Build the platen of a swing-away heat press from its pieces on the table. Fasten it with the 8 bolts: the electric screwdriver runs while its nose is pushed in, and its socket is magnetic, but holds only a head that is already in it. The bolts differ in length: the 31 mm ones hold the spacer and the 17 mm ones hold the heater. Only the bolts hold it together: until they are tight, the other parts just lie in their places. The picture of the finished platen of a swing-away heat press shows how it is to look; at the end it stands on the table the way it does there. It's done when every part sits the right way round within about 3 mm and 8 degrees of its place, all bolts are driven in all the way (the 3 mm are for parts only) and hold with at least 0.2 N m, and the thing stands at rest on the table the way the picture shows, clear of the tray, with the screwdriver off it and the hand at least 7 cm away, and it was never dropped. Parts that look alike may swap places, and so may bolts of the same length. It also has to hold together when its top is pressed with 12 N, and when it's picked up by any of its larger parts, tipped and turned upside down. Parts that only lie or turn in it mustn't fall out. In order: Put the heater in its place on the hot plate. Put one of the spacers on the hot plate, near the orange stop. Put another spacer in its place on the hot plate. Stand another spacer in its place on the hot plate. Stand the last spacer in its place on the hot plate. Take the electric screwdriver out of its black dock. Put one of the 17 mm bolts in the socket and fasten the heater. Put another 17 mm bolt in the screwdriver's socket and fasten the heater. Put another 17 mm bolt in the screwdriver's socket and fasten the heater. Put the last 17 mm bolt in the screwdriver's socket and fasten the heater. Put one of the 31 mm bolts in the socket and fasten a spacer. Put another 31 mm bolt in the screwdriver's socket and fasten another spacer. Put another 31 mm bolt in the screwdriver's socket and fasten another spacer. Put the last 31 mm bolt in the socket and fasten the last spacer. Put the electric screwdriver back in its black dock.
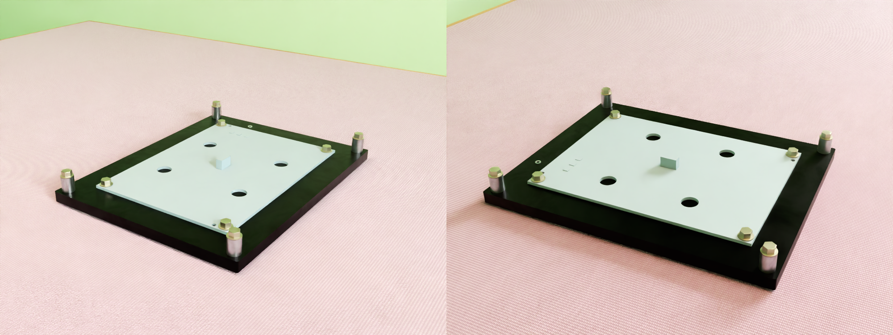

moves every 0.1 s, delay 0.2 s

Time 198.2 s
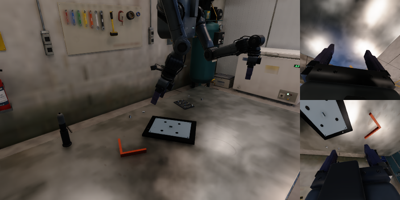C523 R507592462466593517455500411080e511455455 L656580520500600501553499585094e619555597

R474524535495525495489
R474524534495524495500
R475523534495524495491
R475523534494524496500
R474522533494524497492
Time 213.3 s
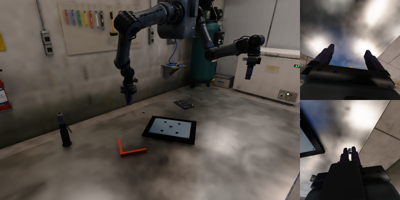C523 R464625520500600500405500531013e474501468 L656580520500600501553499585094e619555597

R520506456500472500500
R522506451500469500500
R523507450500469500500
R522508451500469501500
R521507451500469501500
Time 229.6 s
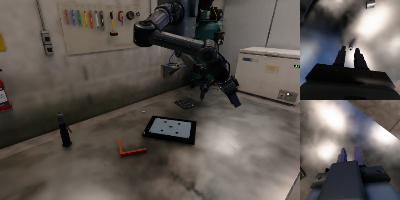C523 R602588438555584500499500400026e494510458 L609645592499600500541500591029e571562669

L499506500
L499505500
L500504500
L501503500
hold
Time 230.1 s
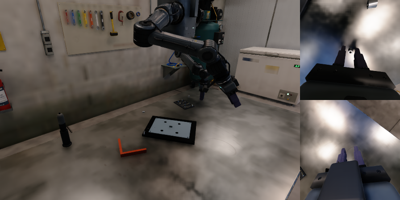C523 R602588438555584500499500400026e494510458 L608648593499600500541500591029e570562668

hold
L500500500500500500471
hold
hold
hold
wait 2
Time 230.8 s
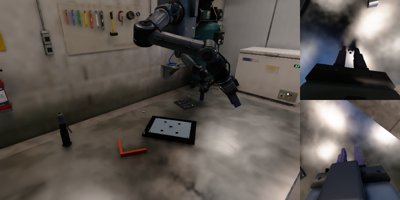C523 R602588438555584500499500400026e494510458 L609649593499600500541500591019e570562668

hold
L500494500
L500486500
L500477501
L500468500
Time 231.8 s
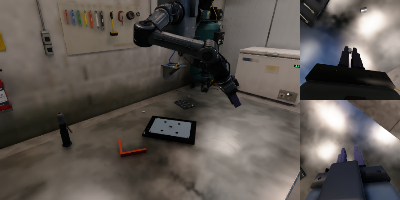C523 R602588438555584500499500400026e494510458 L609629593499600500541500591013e578561676

hold
hold
hold
hold
hold
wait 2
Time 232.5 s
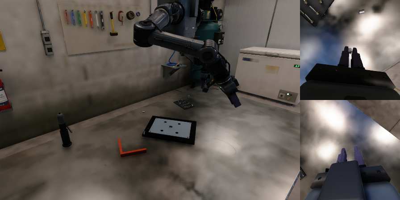C523 R602588438555584500499500400026e494510458 L609624593499600501541500591013e582560678

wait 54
B500498499
B501492494
B503484488
B505475481
L499500497 B506466474
B507458468
B507451464
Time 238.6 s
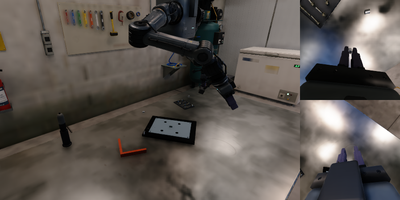C523 R594588430555584498495500400026e487510454 L607624585499600501544500590013e582560671

B508445459
B509441456
B509438453
B509435451
B510434450
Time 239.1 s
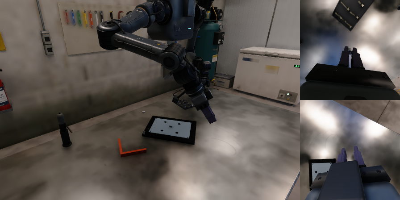C523 R562588403554584491483500402026e456510439 L595624555499600501555500583013e582560639

B510434450
B509435452
B508438454
B508442456
B508447460
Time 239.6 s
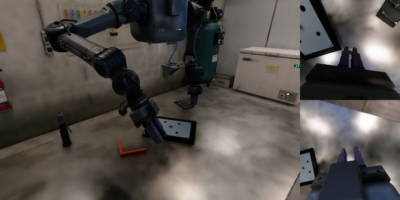C523 R505588368551584480462500407026e412510427 L568624510500600501572500570013e575560599

B508454465
B507461470
B505468475
B504476482
B503485489
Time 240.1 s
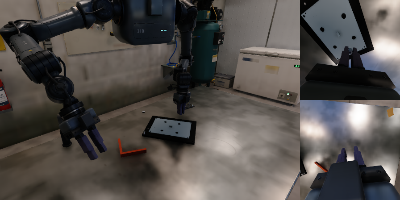C523 R460588351547584472449500414026e377510423 L544624482500600501581500559013e564560569

B501494495
hold
hold
hold
hold
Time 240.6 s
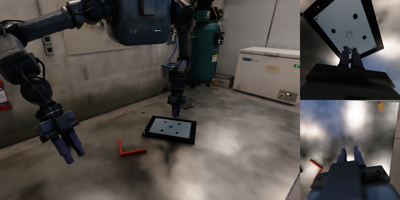C523 R448588348546584471446500416026e368510423 L537624476500600501583500555013e560560562

hold
hold
hold
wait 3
L502501496500499500500
L509504485500496500500
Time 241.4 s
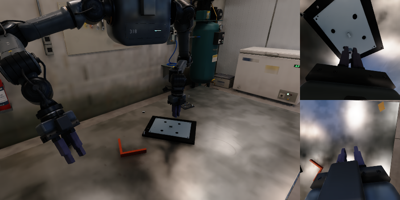C523 R448588348546584471446500416026e368510423 L537624476500600501583500555013e560560562

L516507473500493500500
L521510463500490500500
L525512457500488500500
L528512455500488500500
L526511459499489499500
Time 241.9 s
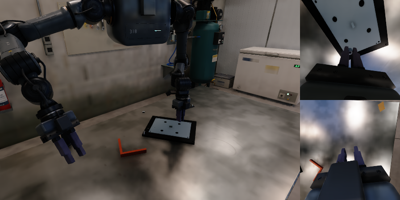C523 R448588348546584470446500416026e368510423 L542627468499600501579500562013e552565554

L520508468499492499500
L512506479500495500500
L505503490500497500500
hold
L501500501
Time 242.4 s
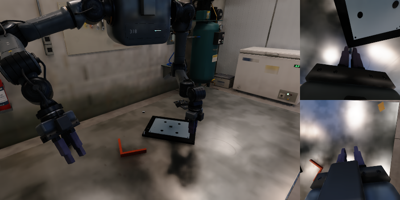C523 R448588348546584470446500416026e368510423 L555633445499600501565500576013e546570534

hold
hold
hold
hold
hold
hold
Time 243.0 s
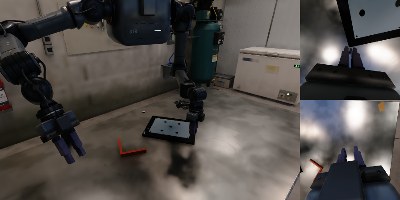C523 R448588348546584471446500416026e368510423 L556633445499600501564500577013e546570533

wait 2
L500502500
L501511501
L501519501
L500522501
L501520501
L502514501
L501508500
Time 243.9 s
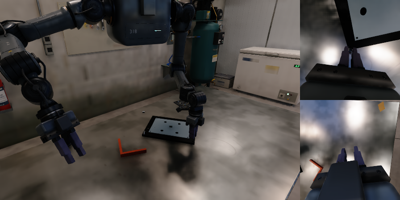C523 R448588348546584471446500416026e368510423 L556640445499600501564500577013e542570532

L500505500
L500503499
L500502500
L500502500500500500515
L500502501500500500513
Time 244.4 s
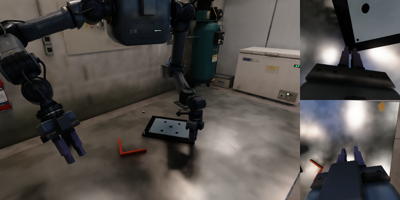C523 R448588348546584471446500416026e368510423 L557645445499600501564500577013e540570531

L500501500
hold
hold
hold
L500498500
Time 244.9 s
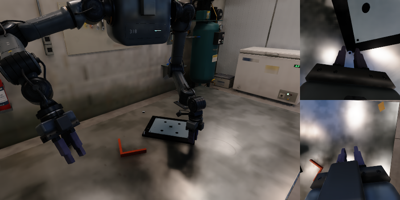C523 R448588348546584471446500416026e368510423 L557646445499600501564500577028e540570531

L500491501
L500483501
L500477500
L500472500
L500465500
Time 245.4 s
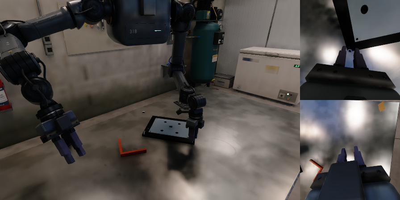C523 R448588348546584471446500416026e368510423 L557642445499600501564500577026e542570532

L501463499
L501471499
L500481499
L500491500
hold
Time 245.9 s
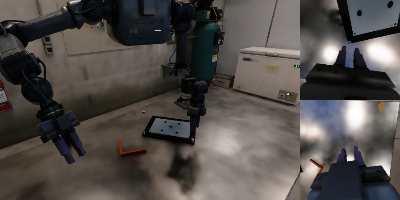C523 R448588348546584471446500416026e368510423 L557625445500600500564500577026e550570535

hold
hold
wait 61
R500499500 L500499500
R500495500 L500495500e501495500
R500488500 L500488500e501488500
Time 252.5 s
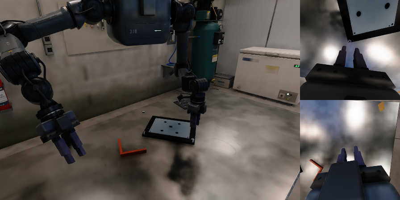C523 R448588348546584471446500416026e368510423 L557622445499600501564500577026e551570534

R500482500e500482500 L500482499e500481500
R500478500e500477500 L500478500e499476500
R500474500e500473500 L499474500e499472500
R500470500e501470500 L499470500e500468500
R500468500e501468501 L500468500e500463500
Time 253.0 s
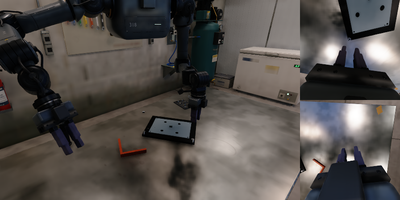C523 R448579348546584470446500416026e368502423 L557612445499600501564500577026e551562534

R500467500e502466501 L501467500e499458499
R500467500e503466502 L500467500e499454499
R500469500e504468503 L500469500e498450499
R500472500e505470503 L500472500e498448498
R500476500e506474504 L500477500e498449498
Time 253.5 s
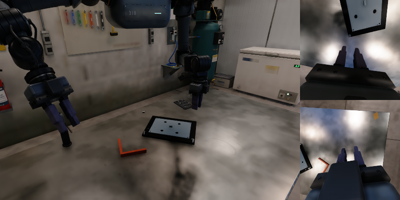C523 R448560348546584470446500416026e367484422 L557594445500600501564500577026e552550535

R500481500e506480504 L500481500e498452498
R500487500e506486504 L500487500e498457498
R500494500e506492504 L500493500e499466498
Le499476498
L500500500
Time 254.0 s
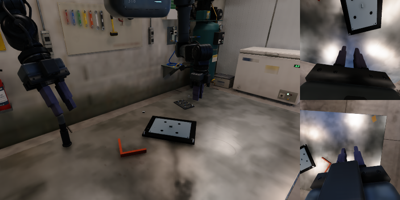C523 R448550348546584471446500416026e367472422 L557583445499600501564500577026e552537535

hold
R500500501
hold
L500500500
L502503511501502501500
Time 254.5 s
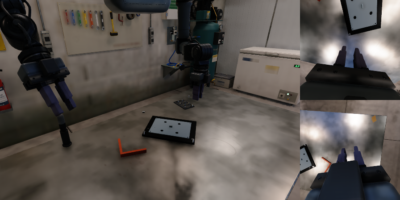C523 R448550348546584471446500416026e368471423 L557583445499600501564500577026e551532535

L504508525503505503500
L505514538504508505500
L506518547505509505500
L506519551506510505500
L508519552507510505500
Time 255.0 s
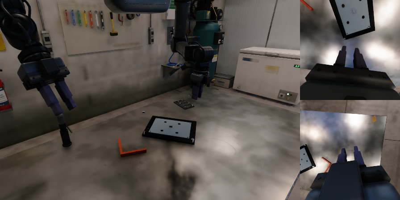C523 R448549348546584471446500416026e368471423 L558588458494600506571500571026e545531542

L508520552507510505500
L508521552507510505500
L508521551508510505500
L509520551508510504504
L509519552507510504500
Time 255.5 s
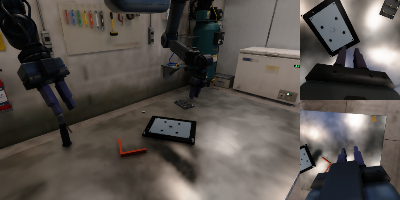C523 R448549348546584471446500416026e368471423 L562599487486597520583501556026e531525554

L508519553507510504500
L509519552508509503500
L510518551508509502497
L510518551508510503500
L510519551508510503500
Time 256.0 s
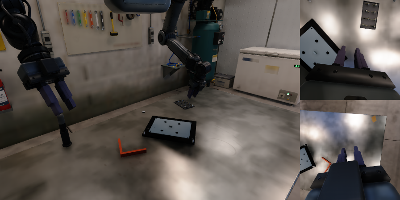C523 R448549348546584471446500416026e368471423 L566609514483592535591501541030e527521562

L510519552508510502500
L510519552508510502500
L511519551509510501500
L511519550509510501500
L510518551508510501500
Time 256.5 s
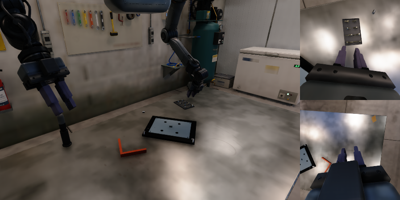C523 R448549348546584471446500416026e368471423 L572621546488584553598501521027e532518570

L510517551508510501500
L510517550508510500500
L510518549508510500500
L509518549508510500500
L508518547508510500500
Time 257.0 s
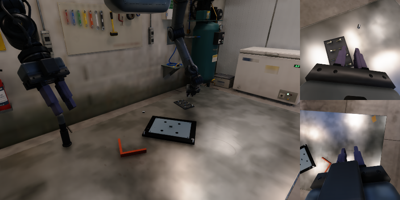C523 R448549348546584471446500416026e368471423 L577632575499573568600501501027e544515575

L507515540507508499500
L506511529505505499500e507506487
L503506515502503500500
L500502504
hold
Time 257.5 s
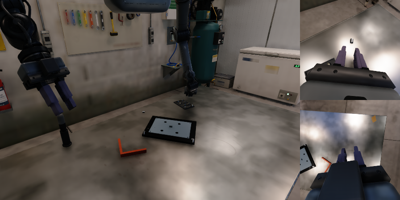C523 R448549348546584471446500416026e368470423 L581639596509564576599501488027e553518570

hold
hold
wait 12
L502502505
L505505515500498500500
L506507520500497500500
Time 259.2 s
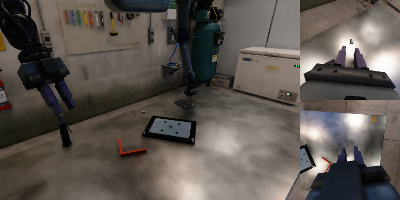C523 R448549348546584471446500416026e368470423 L581640597510564576599501487027e553518570

L505508518500498500500
L504508514500498500500
L503506510
L502505507
L501506505
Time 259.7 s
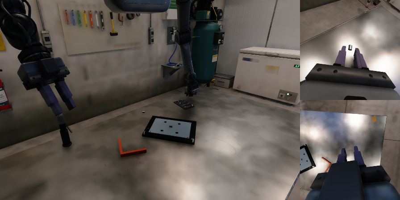C523 R448549348546584471446500416026e368470423 L584644606507564576600501491027e556521564

L501506505
L501506505
L501504505
L500502502
L500501501e502502491
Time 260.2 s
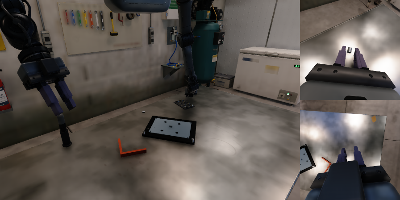C523 R448549348546584471446500416026e368470423 L584647609506564576600501491027e559524557

Re501504501
hold
hold
L500500501500500500473
hold
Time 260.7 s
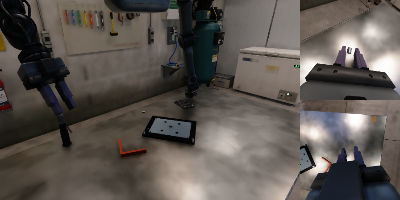C523 R448550348546584471446501416026e368471423 L584648610506564576600501491027e560525554

L500500500
hold
hold
hold
L500497500
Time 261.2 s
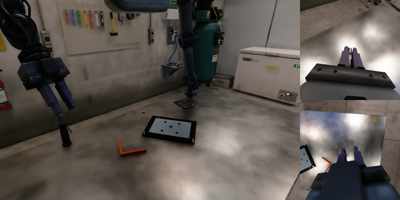C523 R448549348546584471446500416026e368471423 L584648610506564576600501491013e560525554

L500490500
L500480501
L500471501
L500464501
L500460501
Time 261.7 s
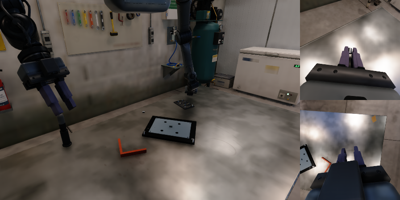C523 R448549348546584471446500416026e368471423 L584643610506564576600501491013e556520565

L501463501
L501471501
L501482501
L500492501
hold
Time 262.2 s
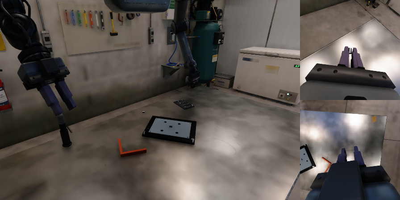C523 R448549348546584471446500416026e368471423 L584623610506564576600501491013e550504586

hold
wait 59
L500501494498500500500
L498503481493501500500
L496505467487502501500
L494508455482503503500
